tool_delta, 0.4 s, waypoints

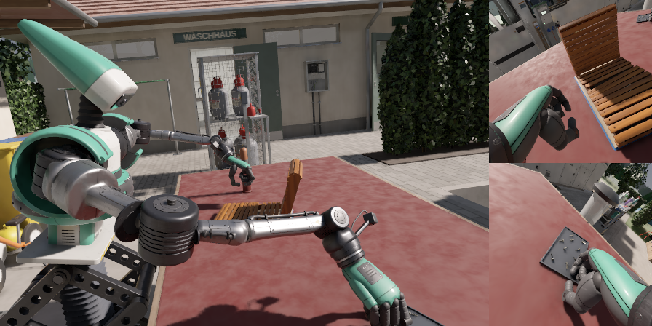R 234 483 573, 9 99 5, 52 0 -85, 4, tips 18 33 107, 18 61 107, 6 43 74, -10 40 66, -21 39 60. L -46 402 1304, -4 95 -32, -98 2 17, 5, tips 18 -32 107, 18 -62 108, 6 -43 74, -10 -40 66, -21 -39 60. Base. Camera 481, -2 22 97, 100 9 0

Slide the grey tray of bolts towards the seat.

R501500499500500500496t500505500i501495500m500500500r500500500l500500499 L500500500500500500501t500501500i500500500m500500500r500500500l500500500 B500500500
